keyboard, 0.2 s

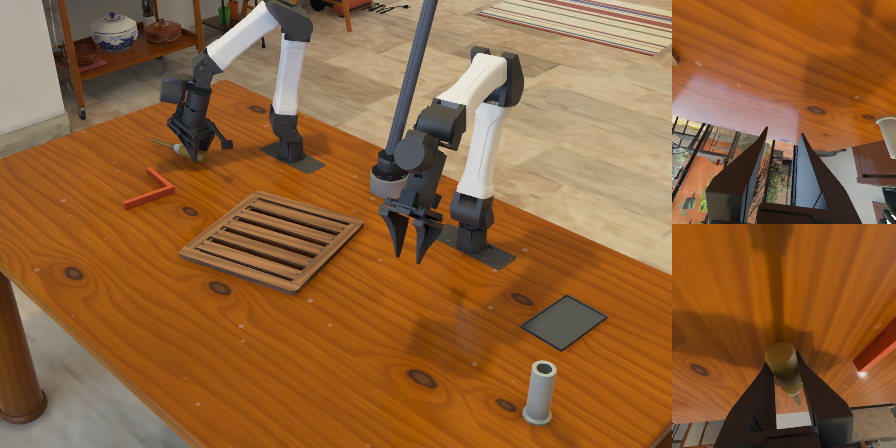R -372 1000 1919, -31 93 22, -58 0 -81, 31. L 124 878 1275, -31 81 -49, 85 0 -53, 40. Camera 1026, -1 54 84, 100 2 0

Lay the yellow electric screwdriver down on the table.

R> x10
